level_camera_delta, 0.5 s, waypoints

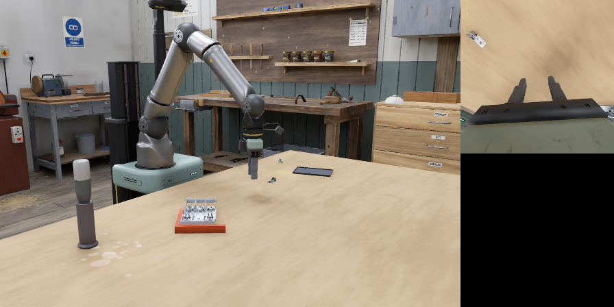R 73 358 1314, 0 100 0, 11 0 -99, 46. Base. Camera 430, 0 22 98, 100 0 0

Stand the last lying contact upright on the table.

R566500674505494470500 B500500500
